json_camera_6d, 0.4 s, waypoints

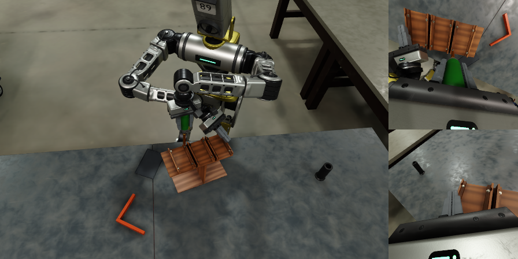R 139 40 1123, 64 77 8, -64 59 -49, 0. L -37 -17 998, -1 66 75, -93 26 -24, 33. Base. Camera 1880, 3 -62 -78
{"right": {"position": [0.139, 0.040, 1.123], "rotation": [0.422, -0.265, -0.867, -0.643, 0.587, -0.493], "gripper": 0.000}, "left": {"position": [-0.037, -0.017, 0.998], "rotation": [0.356, 0.706, -0.612, -0.934, 0.262, -0.241], "gripper": 0.033}, "base": [0.000, 0.000, 0.000]}

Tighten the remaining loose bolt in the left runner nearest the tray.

{"right": {"position": [0.138, 0.044, 1.128], "rotation": [0.431, -0.247, -0.868, -0.646, 0.587, -0.488], "gripper": 0.005}, "left": {"position": [-0.037, -0.009, 1.002], "rotation": [0.356, 0.706, -0.612, -0.934, 0.262, -0.242], "gripper": 0.000}, "base": [0.000, 0.000, 0.000]}
